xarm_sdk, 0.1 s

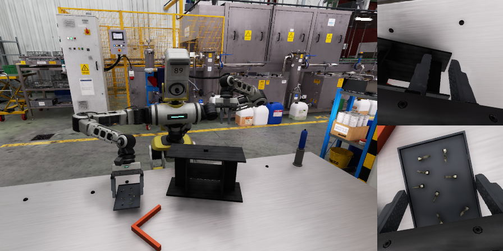R 495 -270 39, 45 -2 -89, -4 -100 0, 96. L 285 221 242, 32 -11 -94, 34 94 0, 26. Base. Camera 1197 -186 570, -92 21 -34, 22 97 1
right.set_servo_cartesian([495.2, -270.4, 38.9, 179.9, -26.7, -2.1])
right.set_gripper_position(740)
left.set_servo_cartesian([285.1, 220.9, 241.7, 179.9, 19.8, 160.0])
left.set_gripper_position(203)
base.move(0.0, 0.0, 0.0)

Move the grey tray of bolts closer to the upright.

right.set_servo_cartesian([490.2, -258.7, 36.7, 180.0, -26.9, -0.2])
right.set_gripper_position(663)
left.set_servo_cartesian([285.0, 221.0, 241.9, 179.9, 19.9, 160.0])
